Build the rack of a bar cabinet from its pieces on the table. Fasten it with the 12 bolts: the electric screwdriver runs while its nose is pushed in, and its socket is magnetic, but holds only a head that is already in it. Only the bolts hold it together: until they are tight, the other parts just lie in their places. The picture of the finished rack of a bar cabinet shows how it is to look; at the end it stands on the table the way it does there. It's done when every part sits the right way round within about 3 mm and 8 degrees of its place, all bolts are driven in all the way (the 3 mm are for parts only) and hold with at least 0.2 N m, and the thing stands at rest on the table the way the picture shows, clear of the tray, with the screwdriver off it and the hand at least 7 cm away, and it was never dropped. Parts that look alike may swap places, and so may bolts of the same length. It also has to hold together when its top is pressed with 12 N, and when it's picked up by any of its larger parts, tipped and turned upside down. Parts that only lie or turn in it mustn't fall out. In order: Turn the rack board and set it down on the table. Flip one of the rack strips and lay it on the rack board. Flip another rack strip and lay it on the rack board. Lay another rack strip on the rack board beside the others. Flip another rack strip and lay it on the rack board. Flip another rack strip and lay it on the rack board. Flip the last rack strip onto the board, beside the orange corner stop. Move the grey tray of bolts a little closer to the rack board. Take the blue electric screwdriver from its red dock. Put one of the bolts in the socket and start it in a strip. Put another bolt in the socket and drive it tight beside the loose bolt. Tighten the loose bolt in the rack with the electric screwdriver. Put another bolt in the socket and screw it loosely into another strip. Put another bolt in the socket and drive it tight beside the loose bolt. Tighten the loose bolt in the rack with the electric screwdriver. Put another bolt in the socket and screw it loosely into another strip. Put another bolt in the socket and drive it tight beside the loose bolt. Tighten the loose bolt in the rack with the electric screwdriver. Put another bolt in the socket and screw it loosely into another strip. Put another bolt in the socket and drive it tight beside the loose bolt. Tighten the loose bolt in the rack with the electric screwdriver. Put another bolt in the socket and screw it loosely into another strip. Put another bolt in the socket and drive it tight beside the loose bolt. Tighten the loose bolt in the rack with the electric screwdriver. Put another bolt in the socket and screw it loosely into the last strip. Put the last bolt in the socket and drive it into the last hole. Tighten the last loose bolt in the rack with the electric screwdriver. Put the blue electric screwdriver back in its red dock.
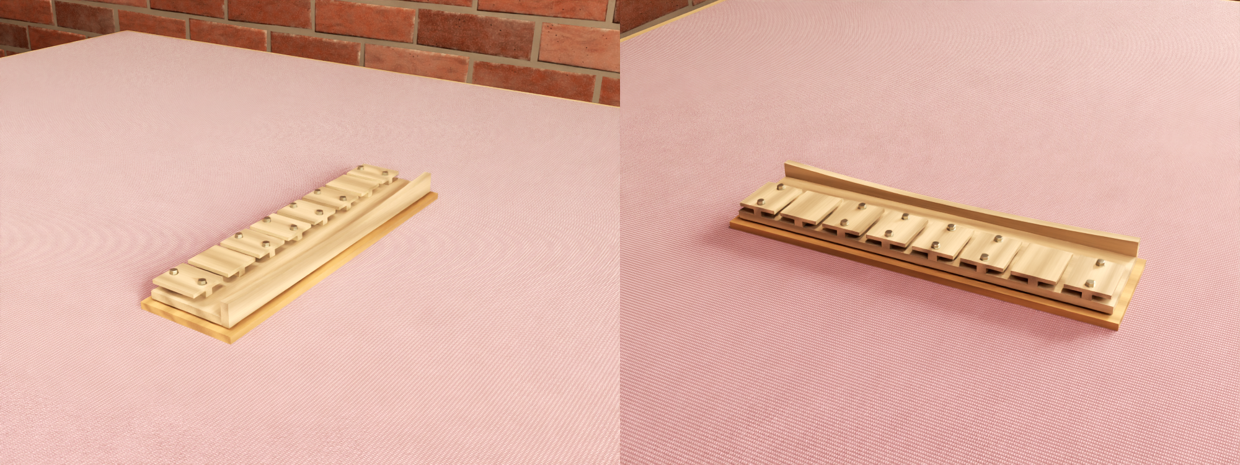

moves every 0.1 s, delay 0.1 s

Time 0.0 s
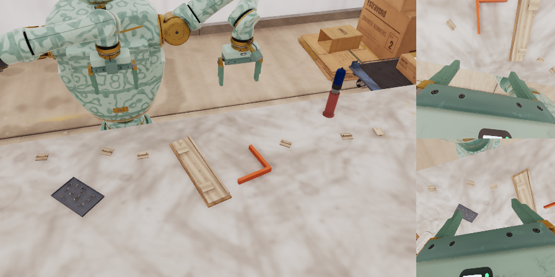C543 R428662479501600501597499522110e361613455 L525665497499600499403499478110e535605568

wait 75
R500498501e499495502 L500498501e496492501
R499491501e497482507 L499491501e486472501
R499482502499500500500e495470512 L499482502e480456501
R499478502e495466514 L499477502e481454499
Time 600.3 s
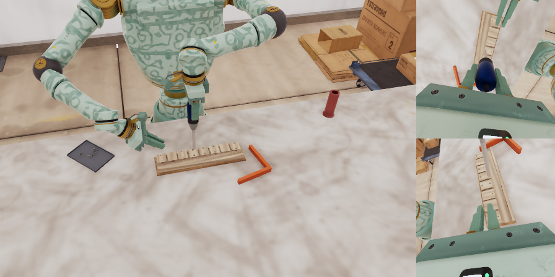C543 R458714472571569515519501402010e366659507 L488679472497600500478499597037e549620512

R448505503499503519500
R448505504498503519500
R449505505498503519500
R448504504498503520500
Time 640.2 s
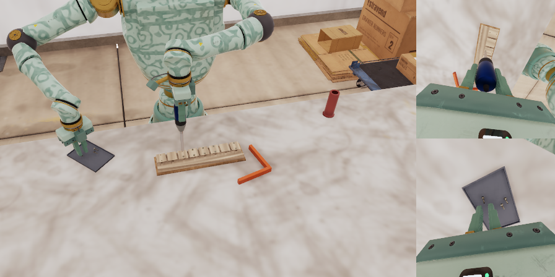C543 R387727474501600501571499571013e343644525 L478679469497600500478499597037e539621510

R496509502
R498509501500502500500
R500507500
R500504500
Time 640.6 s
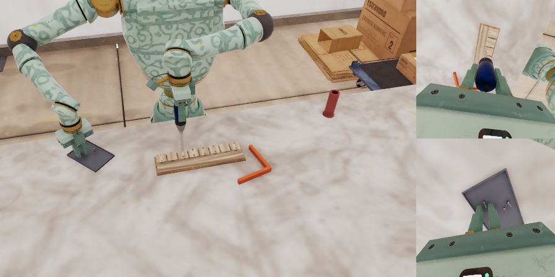C543 R386731475501600501574498567013e343645526 L478679469497600500478499597037e539621510

hold
hold
hold
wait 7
R500499501500500500494
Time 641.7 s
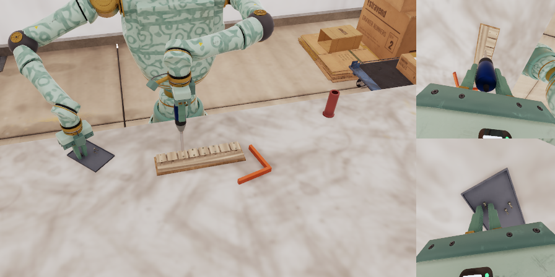C543 R386732474501600501574498567013e343646526 L478679469497600500478499597037e539621510

hold
hold
R500500500500500500497
hold
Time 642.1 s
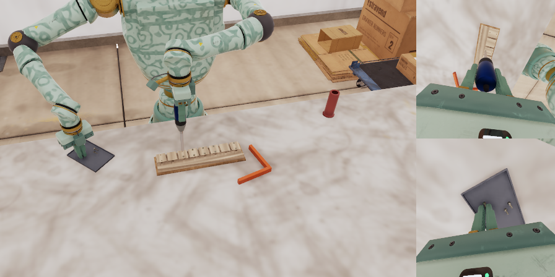C543 R386732475501600501574498567002e343646526 L478679469497600500478499597037e539621510

hold
hold
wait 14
R500498501 L499497502
R500494501 L498493506
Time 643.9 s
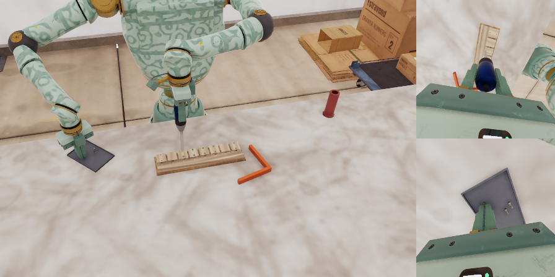C543 R386732474501600501574498567002e343646526 L478679470497600500478499597037e539621510

R500488501 L496488510
R500483501 L494484515
R503483501499504497500 L492482519
R512490503499512493500 L492482518
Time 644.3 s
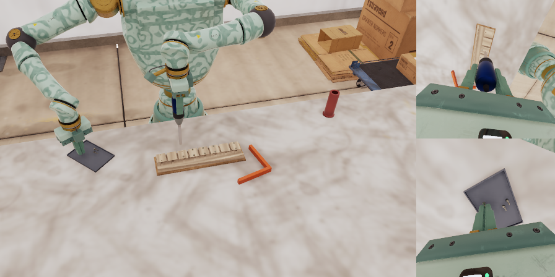C543 R386726475502600501575498566002e342643526 L476674474497600500478499597037e540618510

R522496506500521487500 L492483518
R533496508501531480500 L492483519
R540494509503538475500 L492482519
R543493509506539473500 L492482520
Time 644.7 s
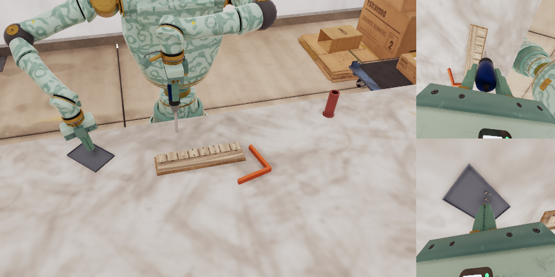C543 R395724476519598498589483541002e340641529 L473668481497600500478499597037e540612511

R544493509510538472500 L493488518
R542492508513537472500 L495498513
R541492508516535471500 L498506508
R541492509520533470500 L500507504
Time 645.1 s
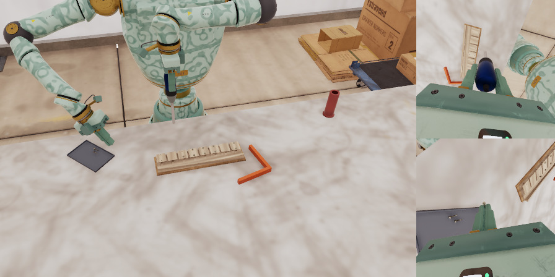C543 R413721480552584490583447484002e339641532 L470664488497600500478499597037e539608512

R540491509523530470500 L501504501
R539491510525527470500
R538492511527525469500
R539491510529522468500
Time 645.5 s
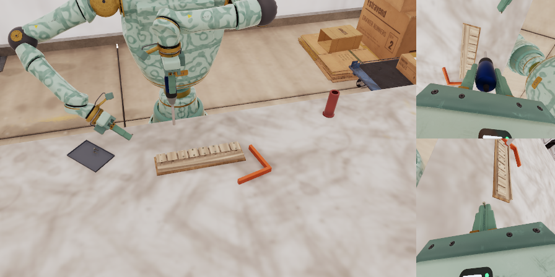C543 R432718485581556483530435430002e340646533 L470666489497600501478499597037e540609511

R539491509531518468500e517551525
R538491510532514468500e525560535
R537491510532511470500e532559538
R538491508527507474500e537550529
